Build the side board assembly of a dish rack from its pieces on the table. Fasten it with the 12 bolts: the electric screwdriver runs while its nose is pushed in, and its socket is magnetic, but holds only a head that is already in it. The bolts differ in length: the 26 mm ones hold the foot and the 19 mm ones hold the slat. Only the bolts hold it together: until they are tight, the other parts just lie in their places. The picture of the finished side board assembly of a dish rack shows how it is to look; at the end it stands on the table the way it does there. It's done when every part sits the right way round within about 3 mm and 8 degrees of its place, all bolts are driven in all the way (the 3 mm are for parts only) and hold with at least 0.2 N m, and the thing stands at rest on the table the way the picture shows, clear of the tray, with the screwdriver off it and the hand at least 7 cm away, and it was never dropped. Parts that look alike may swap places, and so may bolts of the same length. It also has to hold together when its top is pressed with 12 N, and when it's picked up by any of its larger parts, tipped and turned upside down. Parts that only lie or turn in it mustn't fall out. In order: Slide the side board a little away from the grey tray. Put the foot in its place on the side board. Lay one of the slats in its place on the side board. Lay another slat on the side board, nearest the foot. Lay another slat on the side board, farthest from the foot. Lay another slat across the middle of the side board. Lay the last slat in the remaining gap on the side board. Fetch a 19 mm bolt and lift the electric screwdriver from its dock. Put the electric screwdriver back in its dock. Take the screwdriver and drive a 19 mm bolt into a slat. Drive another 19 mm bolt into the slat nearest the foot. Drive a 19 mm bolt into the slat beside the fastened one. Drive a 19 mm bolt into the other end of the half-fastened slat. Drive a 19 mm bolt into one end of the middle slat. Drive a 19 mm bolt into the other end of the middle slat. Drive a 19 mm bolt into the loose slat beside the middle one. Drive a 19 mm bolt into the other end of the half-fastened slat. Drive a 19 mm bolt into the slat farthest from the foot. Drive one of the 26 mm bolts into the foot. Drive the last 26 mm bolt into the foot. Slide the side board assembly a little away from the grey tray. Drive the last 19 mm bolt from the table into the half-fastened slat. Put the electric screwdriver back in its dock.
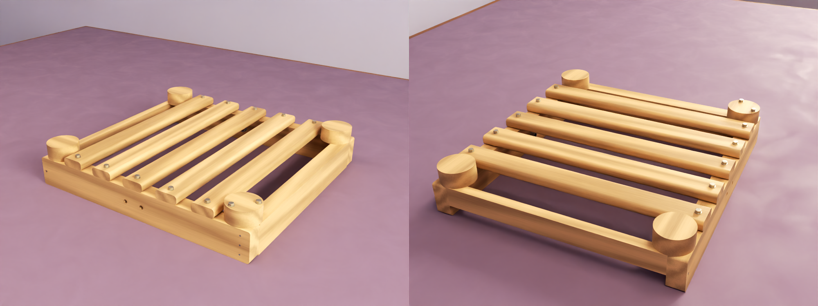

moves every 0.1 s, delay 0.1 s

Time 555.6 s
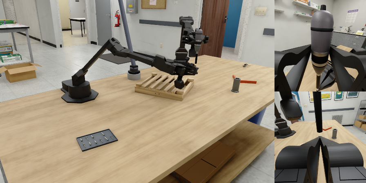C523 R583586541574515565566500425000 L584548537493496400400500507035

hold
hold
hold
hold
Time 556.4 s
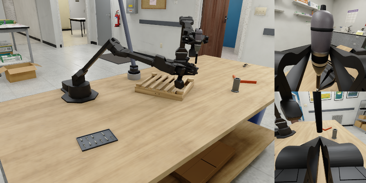C523 R583586541574515565566500425000 L584548537493497400400500507035

hold
hold
hold
hold
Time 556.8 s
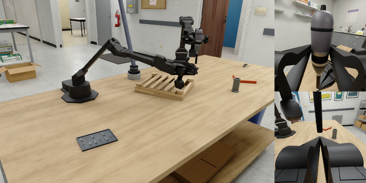C523 R583586541574515565566500425000 L584548537493497400400501507035

hold
hold
hold
hold
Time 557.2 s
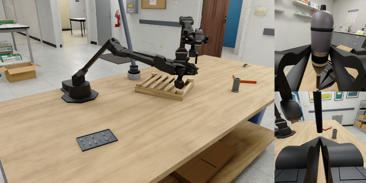C523 R583586541574515565566500425000 L584548537493497400400500507035

hold
hold
hold
hold
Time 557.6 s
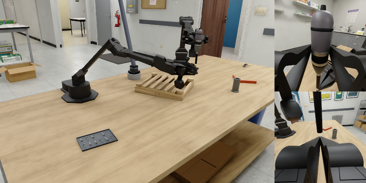C523 R583586541574515565566500425000 L584548537493497400400500507035

hold
hold
hold
hold
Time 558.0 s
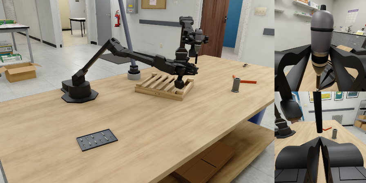C523 R583586541574515565566500425000 L584549537493497400400500507035

hold
hold
hold
hold
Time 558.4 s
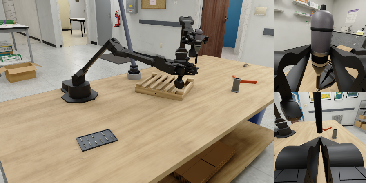C523 R583586541574515565566500425000 L584549537493497400400500507035

hold
hold
hold
hold
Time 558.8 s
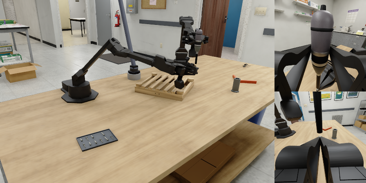C523 R583586541574515565566500425000 L584549537493497400400500507035

hold
hold
hold
hold
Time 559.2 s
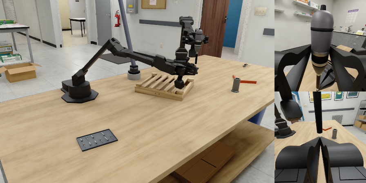C523 R583586541574515565566500425000 L584549537493497400400500507035

hold
hold
hold
hold
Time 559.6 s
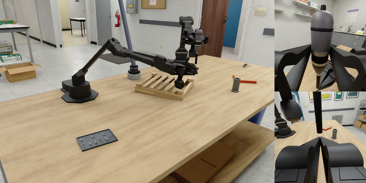C523 R583586541574515565566500425000 L584549537493497400400500507035

hold
hold
hold
hold
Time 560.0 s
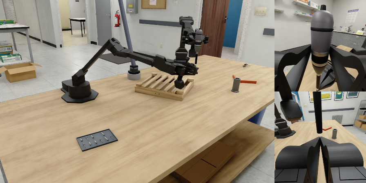C523 R583586541574515565566500425000 L584549537493497400400500507035

hold
hold
hold
hold
hold
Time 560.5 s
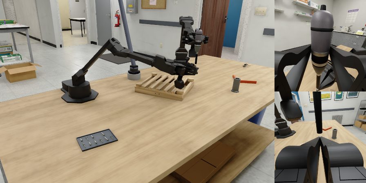C523 R583586541574515565566500425000 L584549537493497400400500507035

hold
hold
hold
hold
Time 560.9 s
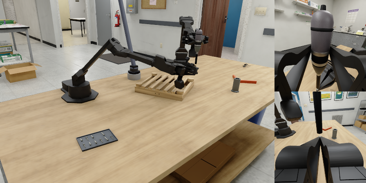C523 R583586541574515565566500425000 L584549537493497400400500507035

hold
hold
hold
hold
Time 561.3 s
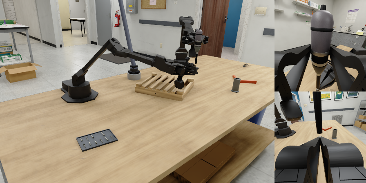C523 R583586541574515565566500425000 L584549537493497400400500507035

hold
hold
hold
hold
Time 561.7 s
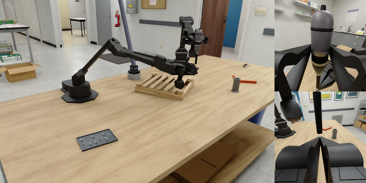C523 R583586541574515565566500425000 L584549537493497400400500507035

hold
hold
hold
hold
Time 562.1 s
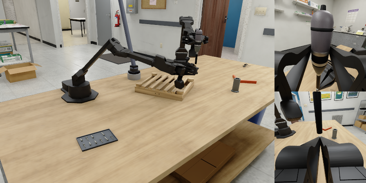C523 R583586541574515565566500425000 L584549537493497400400500507035

L499486503
hold
hold
hold
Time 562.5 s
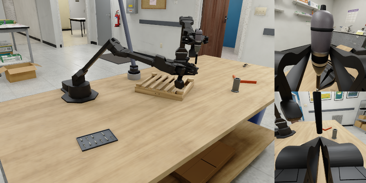C523 R583586541574515565566500425000 L584549537493497400400500507035

hold
hold
hold
hold
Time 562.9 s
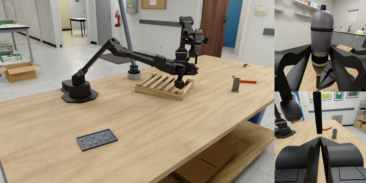C523 R583586541574515565566500425000 L584549537493497400400500507035

hold
hold
hold
hold
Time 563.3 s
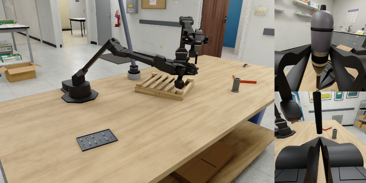C523 R583586541574515565566500425000 L584549537493497400400500507035

hold
hold
hold
hold
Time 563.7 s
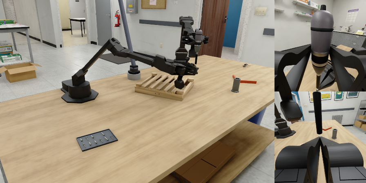C523 R583586541574515565566500425000 L584549537493497400400500507035

hold
hold
hold
hold
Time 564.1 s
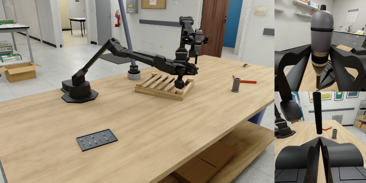C523 R583586541574515565566500425000 L584549537493497400400500507035

hold
hold
R497481499498500497500 L500475506495500500500
R492466496495501494500 L501453513492500500500
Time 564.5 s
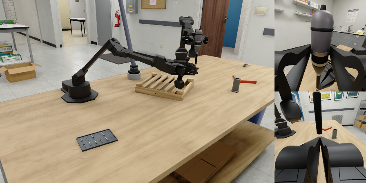C523 R583586541574515565566500425000 L584549537493497400400500507035

R484461489490501492514 L504439522489499501500
R474463478483501492506 L510434533488498501500
R466471467477501493506 L518439546488497501500
R460486458473500495500 L526462555491496501500
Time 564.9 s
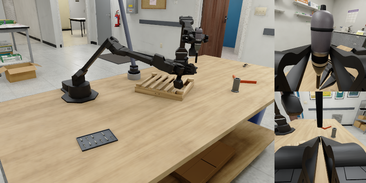C523 R579586538575521563566491425003 L584544541494495400400501506035

R455497452470499496504 L533483560493494500500
R452501449469498497500 L536497562494493500500
R449501448469497497500 L536504562494493500500
R448499447469496498500 L535506559495493500500
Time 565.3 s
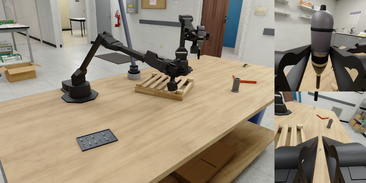C523 R567592523573540555567470433009 L594547556500494400400501500035

R447497447470495498504 L530505552496494500500
R448496448470494499500 L524499541496495500500
R449496449471493499500 L516493529495496500500
R449495449472492500500 L509486519
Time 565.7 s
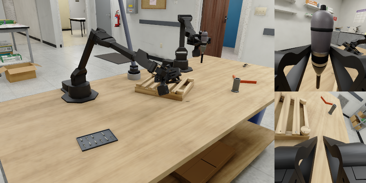C523 R551599507569557545572453449013 L603556569507497400400501493035

R449494449472492500500
R448493448473492501500
R448492448474491502500 L502476508
R447493448475490503500
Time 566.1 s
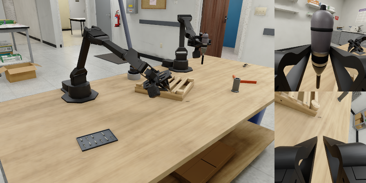C523 R533604489561572532579444474013 L604558571508497400400500492035

R445493449476490503500
R444492449476489504500
R444490449477489505500
R445489449478489506500
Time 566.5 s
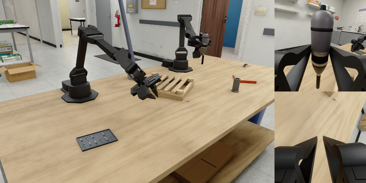C523 R519608475554581522584446494013 L604558571508497400400500492035

R445494451480490507500
R446502453483490509500
R445508454485490510500
R442511455486489511500
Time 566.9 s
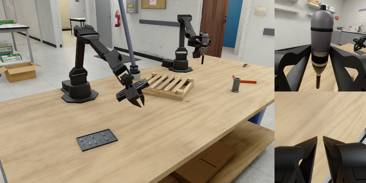C523 R501611461542590513589456514013 L604558571508497400400500492035

R439513454487489512500
R438512455488489513500
R438509455489488513500
R438507456490488514500
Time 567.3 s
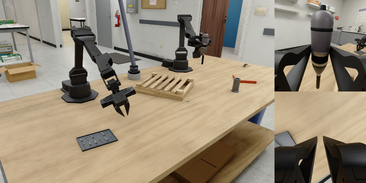C523 R482617448528596505591472530013 L604558571508497400400500492035

R438507457492488514500
R436507460493488514500
R438507464494489514500
R445507469495491512500
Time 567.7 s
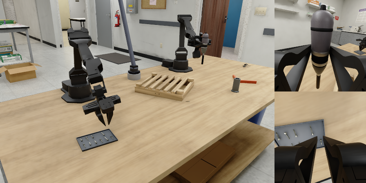C523 R463621437512599501589489545013 L604558571508497400400500492035

R457509475496493510500
R471512483497495507500
R484512489
R493509492
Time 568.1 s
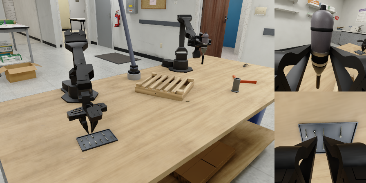C523 R450626431501600499586499552013 L604558571508497400400501492035

R497505495
hold
hold
hold
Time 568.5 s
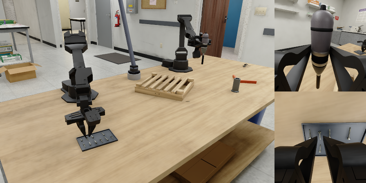C523 R449628429501600498585501552013 L604558571508497400400501492035

hold
hold
hold
hold
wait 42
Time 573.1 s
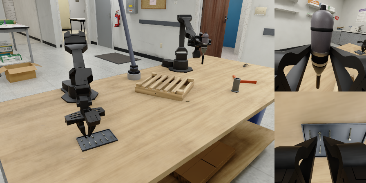C523 R449629430501600498585500552013 L604558572508497400400501492035

hold
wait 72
R501496497
R502499496498499499500
R503501495
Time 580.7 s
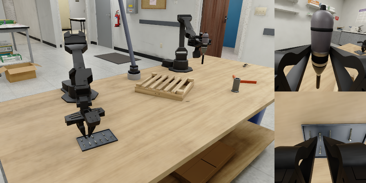C523 R449629430500600498585500552013 L604558572508497400400501492035

R504502495499498499500
R503502496
R504500496
R504498495498499499488
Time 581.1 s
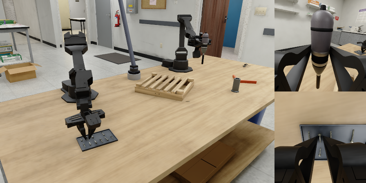C523 R449631430500600499585500553013 L604558572508497400400501492035

hold
hold
hold
hold
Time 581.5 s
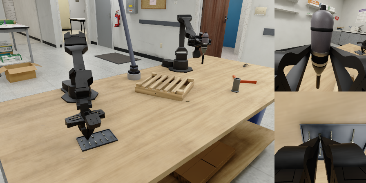C523 R449631429500600499585500553002 L604558572508497400400501492035

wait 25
R504493496 L498478502495500500500
R504478495496499498500 L495481494496501500500
R506464494494500497500 L489479483497503500500
R508454495493501496500 L480472469497505500500
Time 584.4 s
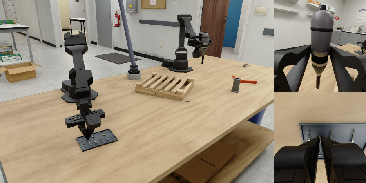C523 R449631429501600499584500554002 L604557571508496400400500492035

R516447498493502494500 L472466457498506500500
R529448505493504490500 L465459450497507500500
R543454515495505486500 L463454446497508500500
R555459525497507482500 L464452444497507500500
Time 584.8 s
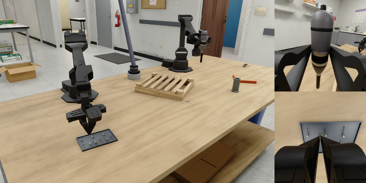C523 R453623431506600497586496551002 L596550558502497400400500498035

R563463533499509479500 L467454447497506500500
R567464537500510478500 L472461456496505500500
R568463538501510478500 L477471468496504500500
R568462540503510478500 L485484480
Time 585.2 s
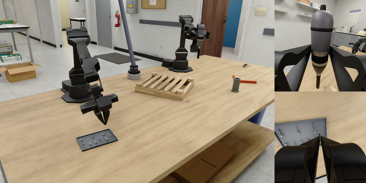C523 R472617441525597499588478542002 L587541542495497400400500505035

R566461542504510479500 L490493490497502500500
R565459543506510479500 L495495496
R564457544507510479500 L497491499
R563456545509510480500 L498487501
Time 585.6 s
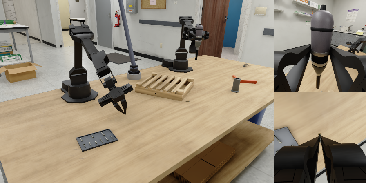C523 R491611454544590503586457529002 L584544538493498400400500507035

R561457547511510480500
R560460549513511481500
R559463551515511482500
R557465553517511483500
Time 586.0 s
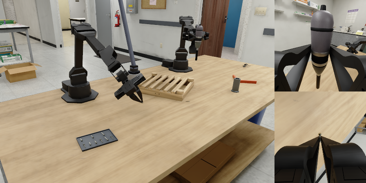C523 R510604468560580510579439511002 L584543538493497400400501507035

R555469554519511484500
R554477555522512486500
R554481555524512488500
R555480555526512489500
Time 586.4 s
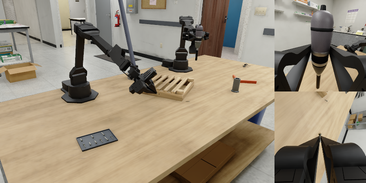C523 R527600484572567518569429485002 L584544538493497400400501507035

R555479555527511489500
R555479555528511490500
R555477555529511491500
R555474554531511492500
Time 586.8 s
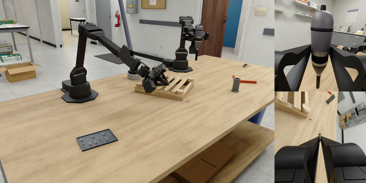C523 R543596501581552527559432456002 L584544538493497400400501507035

R555471553532511492500
R555469553534511493500
R555468553535510493500
R555467553536510494500
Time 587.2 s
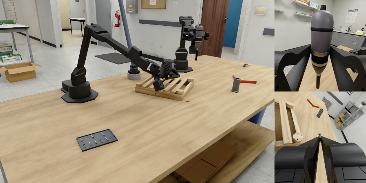C523 R559590518587536532547450428002 L584544538493497400400501507035

R554468551537509495500
R551470547536509496500
R545473541533508496500
R535477532526506496500
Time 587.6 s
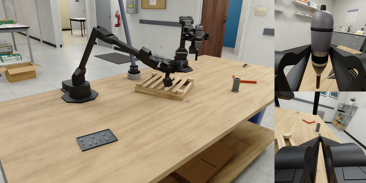C523 R575584533592520534537481409002 L584544538493498400400501507035

R525481523519504497500
hold
R508486506
hold
